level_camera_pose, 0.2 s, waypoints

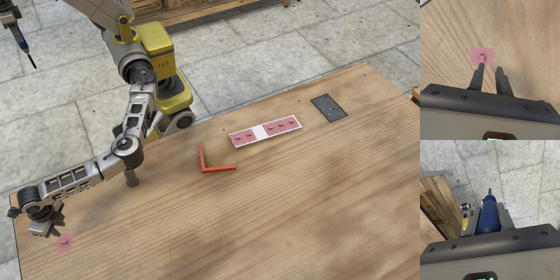R -746 809 1113, 0 100 0, -43 0 90, 32. L -485 1040 420, 0 100 1, 19 -1 98, 24. Base. Camera 1876, 0 80 60, 100 0 0
R313702528500600500457500590032 L379760355500600501519499598024 B500500500

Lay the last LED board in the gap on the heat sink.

R314702528500600500457500590000 L379763351500600500504500600023
